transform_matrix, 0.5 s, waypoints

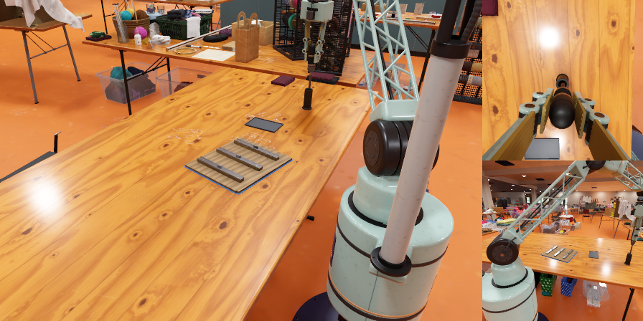R 513 -792 257, 0 -1 -100, -98 20 0, 35. Base. Camera -7 943 728, 39 -77 -50, -89 -46 1
matrix: -0.195 -0.981 -0.001 0.513 -0.981 0.195 -0.007 -0.792 0.007 0.000 -1.000 0.257; gripper: 0.035
base: 0.000 0.000 0.000

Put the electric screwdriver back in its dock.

matrix: -0.197 -0.980 -0.003 0.513 -0.980 0.197 -0.005 -0.793 0.005 0.002 -1.000 0.206; gripper: 0.000
